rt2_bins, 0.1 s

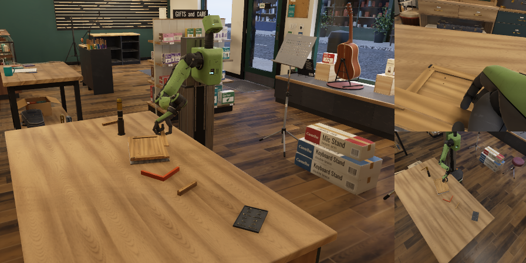R 516 -568 87, 42 -15 -90, -30 -95 3, 12, tips 17 27 107, 17 64 108, 6 45 63, -10 43 56. Base. Camera 2117 -1277 750, -81 47 -34, 50 87 1

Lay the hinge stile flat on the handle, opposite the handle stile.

0 128 128 128 128 128 128 255 128 128 128 128 128 128 128 128 128 128 128 128 124 128 128
